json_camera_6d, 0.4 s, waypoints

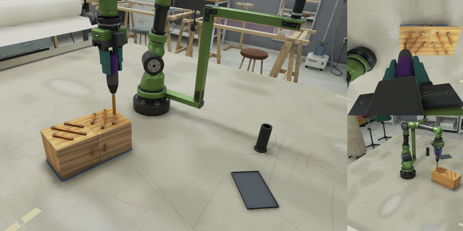R -191 -148 818, -5 87 49, -59 37 -71, 37. Camera 1348, 6 -86 -51
{"arm": {"position": [-0.191, -0.148, 0.818], "rotation": [0.805, 0.328, -0.495, -0.591, 0.374, -0.714], "gripper": 0.037}}

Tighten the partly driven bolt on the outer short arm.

{"arm": {"position": [-0.191, -0.141, 0.822], "rotation": [0.806, 0.321, -0.498, -0.591, 0.372, -0.716], "gripper": 0.027}}
